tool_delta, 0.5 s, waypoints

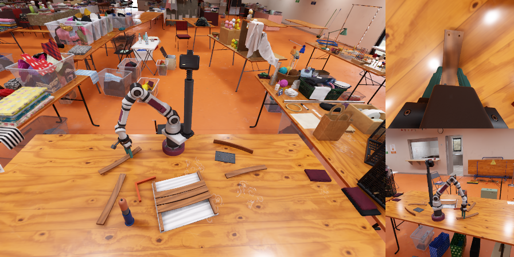R -406 956 878, 5 100 5, 75 0 -66, 37. Camera 979, 3 62 78, 100 -5 0

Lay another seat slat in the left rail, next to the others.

R481547444502500467463
